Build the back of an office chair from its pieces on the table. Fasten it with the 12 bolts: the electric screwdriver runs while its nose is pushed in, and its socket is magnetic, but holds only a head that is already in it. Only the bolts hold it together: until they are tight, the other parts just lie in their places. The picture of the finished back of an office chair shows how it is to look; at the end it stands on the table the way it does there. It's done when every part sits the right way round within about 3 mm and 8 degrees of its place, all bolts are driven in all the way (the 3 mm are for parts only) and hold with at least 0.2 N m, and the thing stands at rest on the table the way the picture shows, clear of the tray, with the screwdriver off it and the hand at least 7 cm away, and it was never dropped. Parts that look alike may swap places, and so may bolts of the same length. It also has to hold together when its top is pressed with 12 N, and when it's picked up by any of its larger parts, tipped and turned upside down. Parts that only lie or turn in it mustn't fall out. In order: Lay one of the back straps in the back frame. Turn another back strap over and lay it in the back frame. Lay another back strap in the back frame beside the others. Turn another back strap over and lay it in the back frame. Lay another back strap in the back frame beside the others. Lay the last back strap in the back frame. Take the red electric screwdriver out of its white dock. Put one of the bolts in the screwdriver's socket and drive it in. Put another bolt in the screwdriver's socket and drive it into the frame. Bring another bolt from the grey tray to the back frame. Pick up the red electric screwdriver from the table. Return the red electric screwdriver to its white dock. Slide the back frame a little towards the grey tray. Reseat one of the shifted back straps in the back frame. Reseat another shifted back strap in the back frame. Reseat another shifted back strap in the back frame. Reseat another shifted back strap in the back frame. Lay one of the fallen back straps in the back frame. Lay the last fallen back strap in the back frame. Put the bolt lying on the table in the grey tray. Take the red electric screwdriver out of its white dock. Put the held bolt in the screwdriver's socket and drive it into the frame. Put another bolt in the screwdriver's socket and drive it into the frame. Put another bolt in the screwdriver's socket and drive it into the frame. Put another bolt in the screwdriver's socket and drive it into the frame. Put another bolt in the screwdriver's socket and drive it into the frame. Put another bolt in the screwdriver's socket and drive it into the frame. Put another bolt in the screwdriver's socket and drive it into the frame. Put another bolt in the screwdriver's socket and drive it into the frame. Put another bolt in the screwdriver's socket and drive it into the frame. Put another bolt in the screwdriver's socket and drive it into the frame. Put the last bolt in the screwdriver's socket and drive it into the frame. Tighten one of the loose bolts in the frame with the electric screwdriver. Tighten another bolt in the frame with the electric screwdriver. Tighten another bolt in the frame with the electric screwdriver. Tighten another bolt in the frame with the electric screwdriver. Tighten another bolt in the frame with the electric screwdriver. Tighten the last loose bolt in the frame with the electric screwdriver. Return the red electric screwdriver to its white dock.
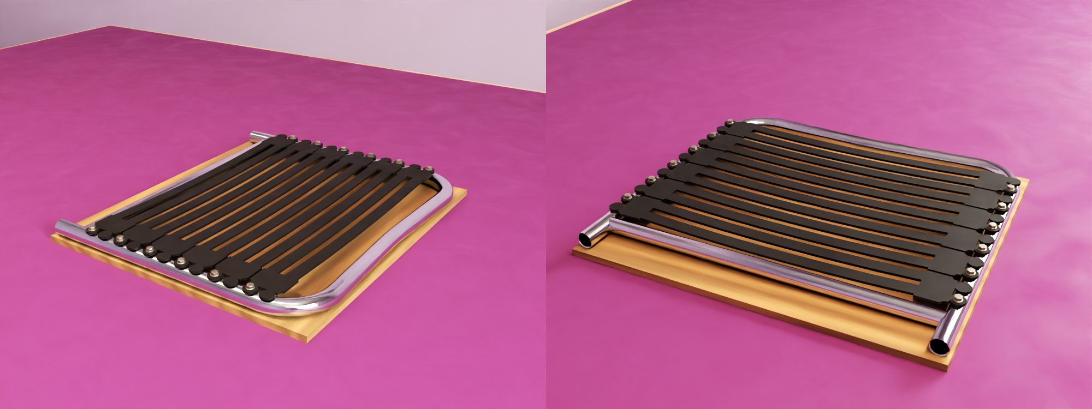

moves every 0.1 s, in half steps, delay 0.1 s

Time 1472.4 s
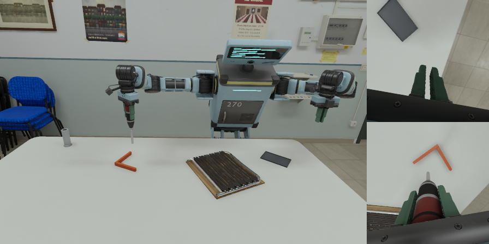C522 R440597491500600501430500571037e460571560 L677599495499600498600501502009e734568542

hold
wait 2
B499498500
B497494500
B496491500
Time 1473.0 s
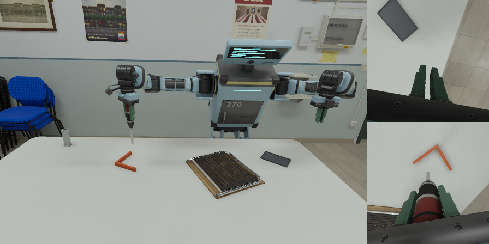C522 R440597491500600501430500571037e459571560 L676599495499600499600501502009e734568542

L498498502 B495489500
B493486500
B492483500
B491480500
